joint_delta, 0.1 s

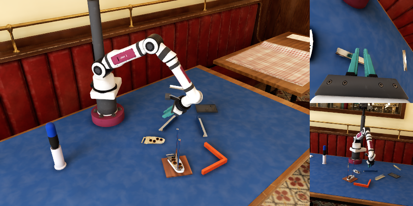R joints 18 55 89 -12 95 -51, 303 -27 58, -53 46 -71, 21 88 42, 13. Camera 354 -1134 804, -8 85 -52, 100 9 0

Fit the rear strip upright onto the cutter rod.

R532507507535506542500
